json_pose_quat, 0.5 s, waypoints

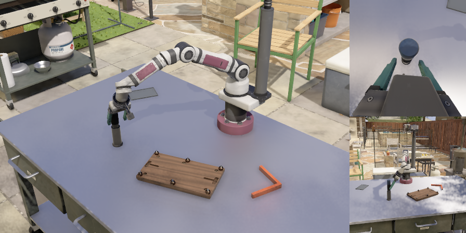R 484 -258 140, -13 -48 -87, -97 26 0, 62. Camera 1370 1070 1114, -58 -63 -52, -72 69 -3
{"arm": {"position": [0.484, -0.258, 0.140], "rotation": [0.206, 0.587, -0.767, 0.158], "gripper": 0.062}}

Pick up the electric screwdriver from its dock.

{"arm": {"position": [0.477, -0.288, 0.133]}}
